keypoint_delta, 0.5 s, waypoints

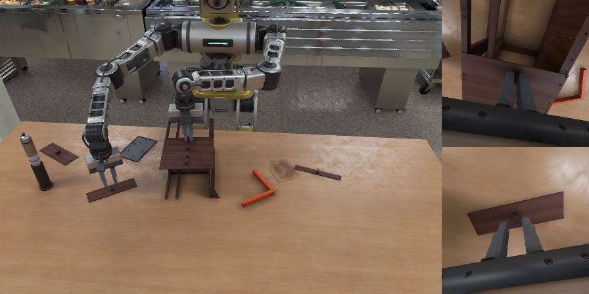R -404 844 908, 0 100 1, -89 0 -46, 24. L -123 714 989, 1 100 -2, 100 -1 1, 7. Base. Camera 888, -1 61 79, 100 1 0

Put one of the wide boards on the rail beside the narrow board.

R500500500 L501501501515500500485501500
